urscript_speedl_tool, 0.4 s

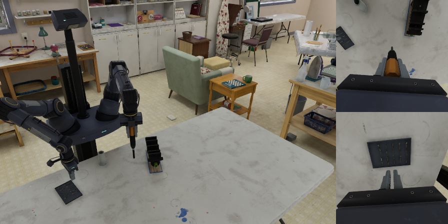R -516 993 1012, 0 100 1, -68 -1 74, 8. L -178 745 1064, 0 100 1, 98 0 19, 28. Base. Camera 1081, 1 50 87, 100 -1 0

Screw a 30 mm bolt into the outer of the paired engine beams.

speedl(in_tool([-0.007, -0.002, 0.045, 0.01, 0.01, -0.02]), a=5) # right
rq_move(234) # right
speedl(in_tool([0.000, 0.000, 0.000, 0.00, 0.00, 0.00]), a=5) # left
rq_move(255) # left
set_base([0.000, 0.000, 0.000])
